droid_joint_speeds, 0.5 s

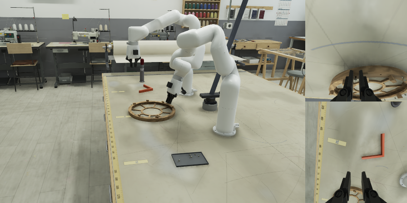R joints 27 -12 -39 126 -8 63 68, 469 -431 231, 0 0 -100, -97 -25 0, 24. L joints 33 24 40 126 -54 47 -54, 264 -95 46, 36 9 -93, -23 97 0, 12. Camera 728 1462 645, -20 -91 -35, -98 21 2

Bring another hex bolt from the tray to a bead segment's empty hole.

[0.00, 0.00, 0.00, 0.00, 0.00, 0.00, 0.00, 0.73, -0.46, -0.24, 0.10, 0.14, 0.44, -0.22, -0.65, 0.86]
